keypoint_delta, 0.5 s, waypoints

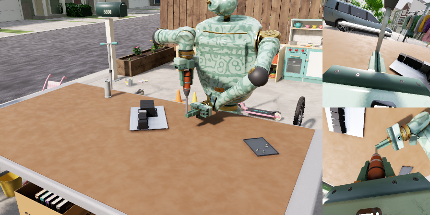R 107 413 1336, 1 100 -1, 88 0 47, 35. L 114 578 1341, -74 0 -67, -67 0 74, 1. Base. Camera 662, -1 37 93, 100 3 0

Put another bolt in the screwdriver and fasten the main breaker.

R501499500530499516468500483 L500501499490499512510499490
